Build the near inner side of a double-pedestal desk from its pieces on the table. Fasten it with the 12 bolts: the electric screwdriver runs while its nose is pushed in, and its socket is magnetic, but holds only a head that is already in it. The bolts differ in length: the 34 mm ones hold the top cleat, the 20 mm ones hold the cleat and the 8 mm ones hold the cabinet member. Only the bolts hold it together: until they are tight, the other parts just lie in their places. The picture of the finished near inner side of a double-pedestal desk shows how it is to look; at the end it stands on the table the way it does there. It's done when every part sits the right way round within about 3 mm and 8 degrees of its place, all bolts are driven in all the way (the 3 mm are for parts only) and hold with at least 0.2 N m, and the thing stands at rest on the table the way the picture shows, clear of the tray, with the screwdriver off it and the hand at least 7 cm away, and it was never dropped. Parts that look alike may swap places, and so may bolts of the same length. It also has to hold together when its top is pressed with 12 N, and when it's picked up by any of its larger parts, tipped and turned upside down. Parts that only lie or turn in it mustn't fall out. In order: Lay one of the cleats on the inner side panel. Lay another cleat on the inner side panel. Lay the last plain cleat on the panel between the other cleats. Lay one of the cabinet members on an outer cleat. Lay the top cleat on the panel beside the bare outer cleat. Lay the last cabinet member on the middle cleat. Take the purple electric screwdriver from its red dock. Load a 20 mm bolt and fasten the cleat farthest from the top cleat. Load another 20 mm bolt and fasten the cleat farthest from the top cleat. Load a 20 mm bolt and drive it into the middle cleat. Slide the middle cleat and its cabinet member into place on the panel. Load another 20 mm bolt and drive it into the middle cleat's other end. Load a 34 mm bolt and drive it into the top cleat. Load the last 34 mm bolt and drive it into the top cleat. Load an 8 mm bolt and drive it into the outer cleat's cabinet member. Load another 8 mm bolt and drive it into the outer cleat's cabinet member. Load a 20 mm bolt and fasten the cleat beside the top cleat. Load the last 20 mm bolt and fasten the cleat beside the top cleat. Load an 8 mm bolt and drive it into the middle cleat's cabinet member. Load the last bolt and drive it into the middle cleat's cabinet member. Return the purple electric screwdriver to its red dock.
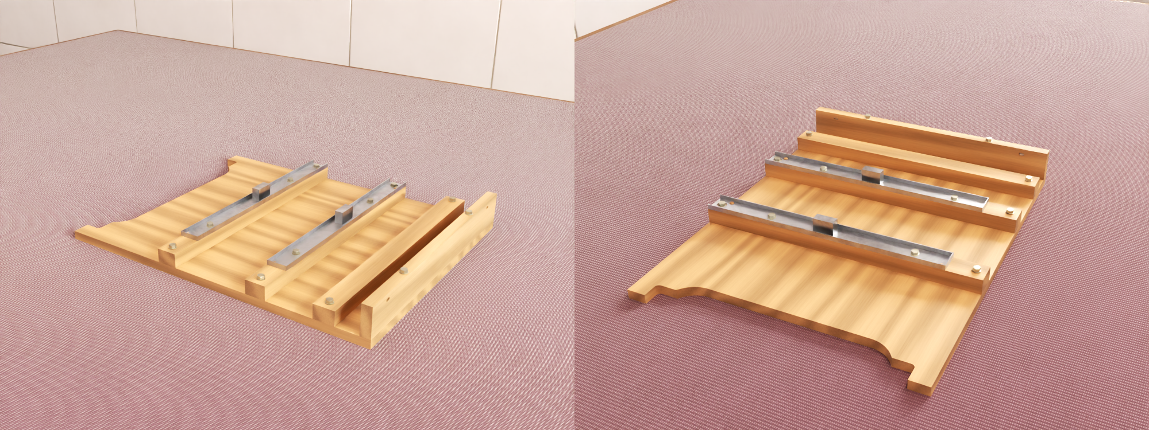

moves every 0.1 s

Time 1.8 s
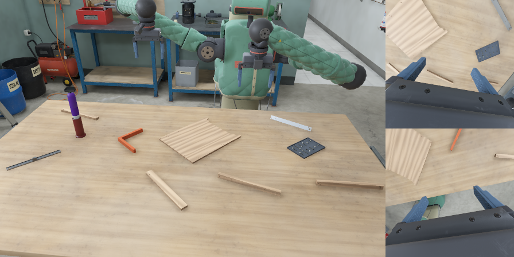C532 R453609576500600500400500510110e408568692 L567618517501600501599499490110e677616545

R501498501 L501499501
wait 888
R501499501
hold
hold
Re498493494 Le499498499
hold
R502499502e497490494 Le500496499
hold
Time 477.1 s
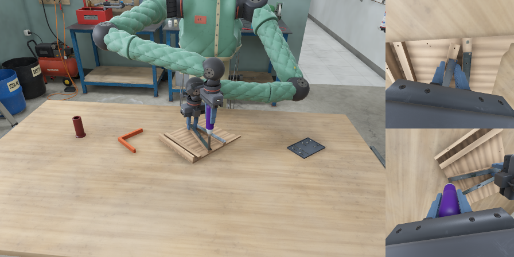C532 R522650502499600499458500591034e412577561 L503684543493600503590505543024e629641569

hold
L500500501
L499499501500500500476
hold
L500499501
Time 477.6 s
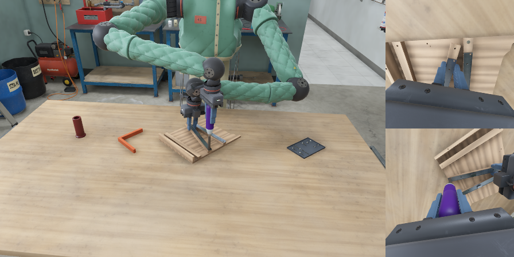C532 R522650502499600499458500591034e412577561 L503685543493600503590505543019e629641569

hold
hold
hold
hold
hold
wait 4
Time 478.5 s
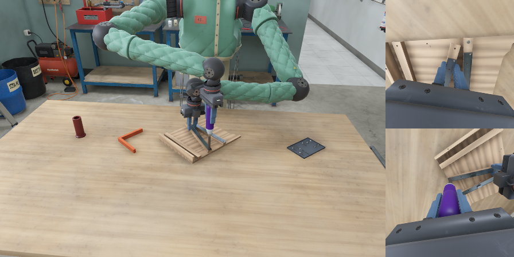C532 R522650502499600499458500591034e412577561 L503685543493600503590505543018e629641569

hold
hold
hold
hold
hold
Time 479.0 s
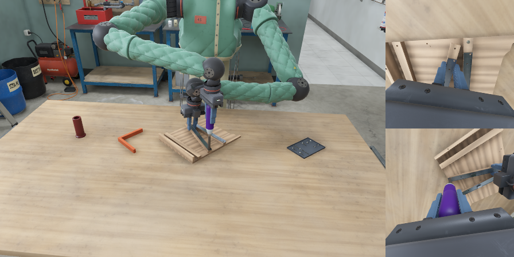C532 R522650502499600499458500591034e412577561 L503685543493600503590505543018e629641569

hold
hold
hold
hold
hold
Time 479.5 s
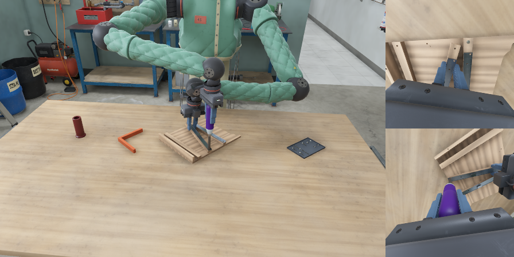C532 R522650502499600499458500591034e412577561 L503685543493600503590505543018e629641569

hold
hold
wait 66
L498499500500499500500
L497499500500498500500
L495499499500496500500
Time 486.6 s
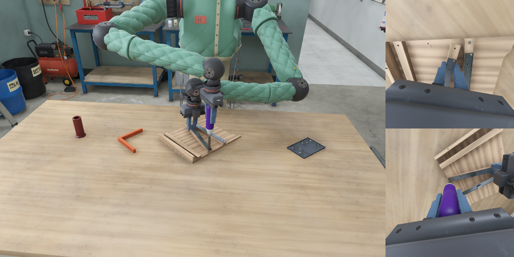C532 R522650502498600499458500591034e413577561 L503685542493600503590505544018e629641569

L495499498500496500500
L494499498500496500500e492499497
L494499498500496500500
L494499498500496500500
L494499498500496500500
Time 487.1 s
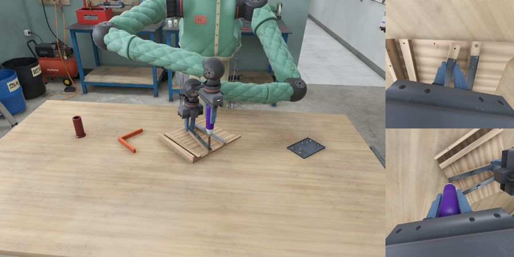C532 R522650502499600499458500591034e413577561 L500685541493600503587505550018e626641568

L494499498500496500500
L495499498500496500500
L496498499
L498498499499498500500
L499498500
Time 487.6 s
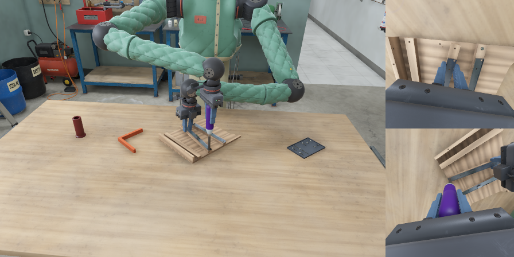C532 R522650502499600499458500591034e412577561 L498685540493600503584505555018e624642568

hold
hold
hold
hold
hold
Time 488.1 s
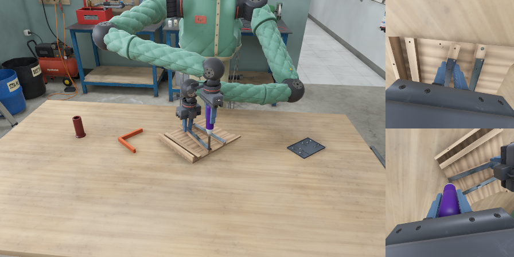C532 R522650502499600499458500591034e412577561 L498685540493600502584505555018e624642568

hold
hold
hold
hold
hold
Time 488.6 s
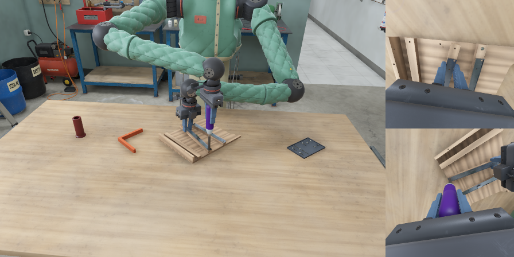C532 R522650502499600499458500591034e412577561 L498685540493600502584505555018e624642568

hold
hold
hold
hold
hold
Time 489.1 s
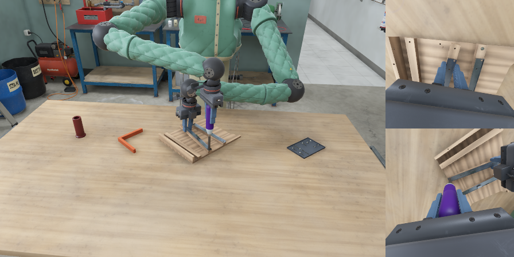C532 R522650502499600499458500591034e412577561 L498685540493600502584505555018e624642568

hold
hold
hold
hold
hold
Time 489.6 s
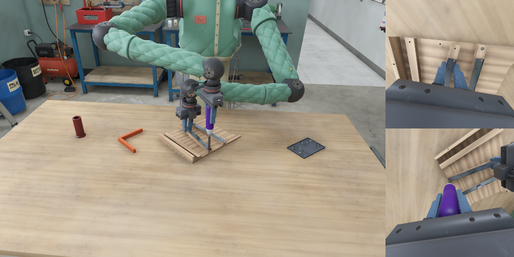C532 R522650502499600499458500591034e412577561 L498685540493600502584505555018e624642568

hold
hold
hold
hold
hold
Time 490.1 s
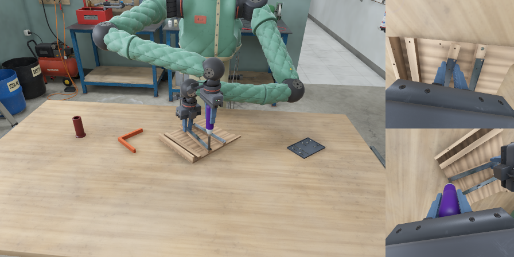C532 R522650502499600499458500591034e412577561 L498685540493600502584505555018e624642568

hold
hold
hold
hold
hold
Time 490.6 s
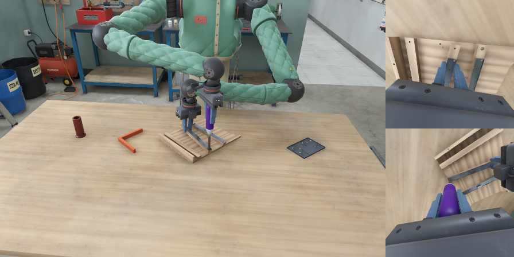C532 R522650502499600499458500591034e412577561 L498685540493600502584505555018e624642568

hold
hold
hold
hold
hold
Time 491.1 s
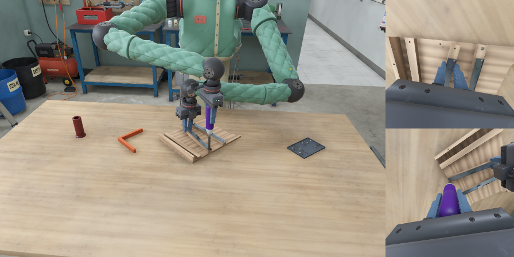C532 R522650502499600499458500591034e412577561 L498685540493600502584505555018e624642568

hold
hold
hold
hold
hold
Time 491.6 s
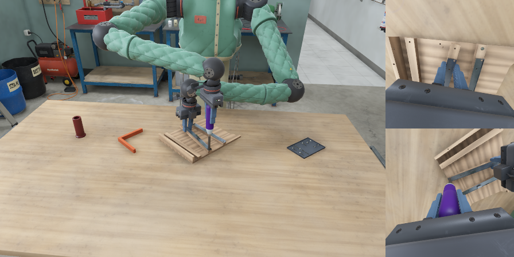C532 R522650502499600499458500591034e412577561 L498685540493600502584505555018e624642568

hold
hold
hold
hold
hold
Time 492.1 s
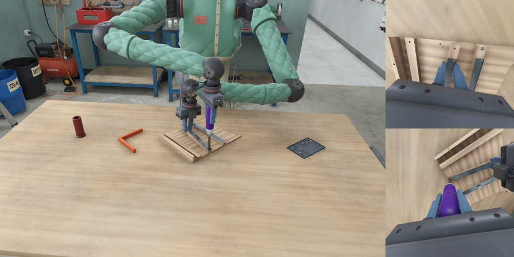C532 R522650502499600499458500591034e412577561 L498685540493600502584505555018e624642568

hold
hold
hold
hold
hold
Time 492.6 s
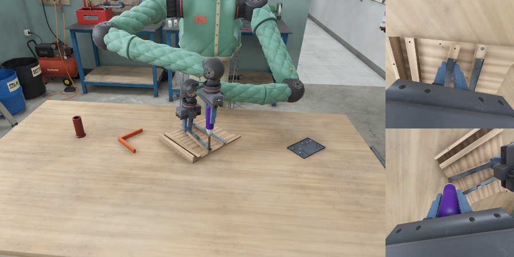C532 R522650502499600499458500591034e412577561 L498685540493600502584505555018e624642568

hold
hold
hold
hold
hold
